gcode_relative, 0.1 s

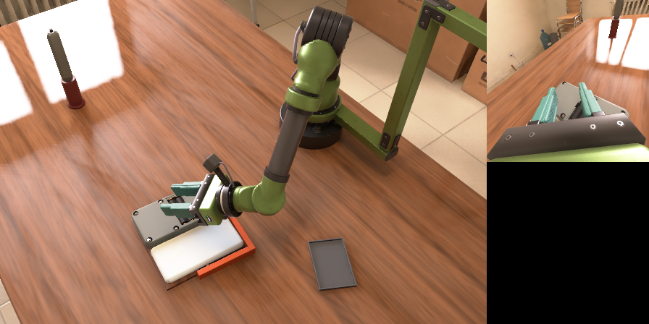R 449 62 101, 53 -75 -40, -81 -58 0, 43. Camera 687 625 912, -39 -52 -76, -80 59 0

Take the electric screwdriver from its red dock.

G91 G1 X-12.6 Y-7.1 Z1.8 A1.9 B1.0 C-3.3 S46.1
